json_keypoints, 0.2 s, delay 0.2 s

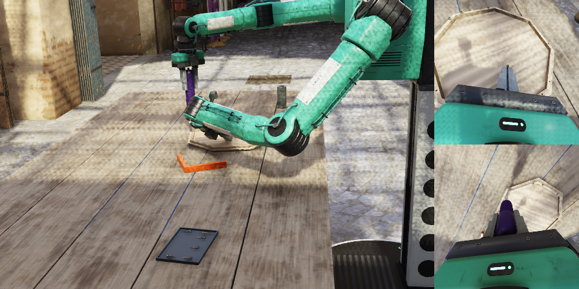R 688 -110 190, 0 0 -100, -71 -70 0, 33. L 544 -20 25, -35 -68 -65, -89 46 0, 2. Base. Camera 268 1773 589, 17 -94 -31, -99 -16 -5
{"right": {"points": [688.6, -110.2, 309.9, 707.2, -90.9, 189.9, 669.1, -128.3, 189.9]}, "left": {"points": [586.8, 61.1, 102.8, 534.8, -15.2, 25.3, 554.1, -25.1, 25.3]}, "base": [0.0, 0.0, 0.000]}

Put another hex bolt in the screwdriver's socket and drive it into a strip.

{"right": {"points": [689.2, -109.8, 304.6, 704.5, -94.4, 184.6, 673.6, -124.9, 184.6]}, "left": {"points": [586.1, 60.3, 97.0, 534.9, -16.3, 19.4, 552.7, -25.5, 19.4]}}
